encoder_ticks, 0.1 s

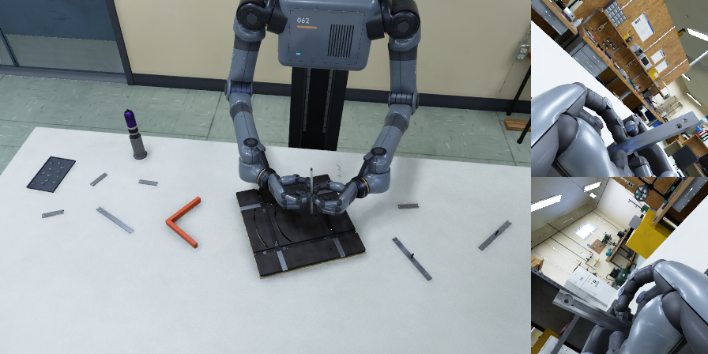R joints -2 13 -15 103 99 -37 11, 530 2 141, -1 100 9, 100 1 -1, 12, tips 17 27 108, 26 66 109, 6 44 75, -13 40 67. L joints -1 15 -16 103 93 -35 13, 533 0 130, 0 -100 0, -100 0 0, 2, tips 17 -32 107, 25 -56 109, 6 -44 69, -13 -41 62. Torso joints 655. Base. Camera 1376 -25 1087, -68 -9 -73, -12 99 0
2026,2195,1879,3218,3172,1631,2168,12,17,27,108,26,66,109,6,44,75,-13,40,67,2033,2215,1861,3225,3104,1652,2200,2,17,-32,107,25,-56,109,6,-44,69,-13,-41,62,655,0,0,2048

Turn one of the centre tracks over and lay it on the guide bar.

2027,2195,1878,3218,3170,1632,2169,10,17,29,108,26,65,109,6,44,75,-13,40,67,2033,2215,1861,3225,3104,1652,2199,0,18,-34,106,25,-53,107,6,-44,69,-13,-41,62,655,0,0,2048
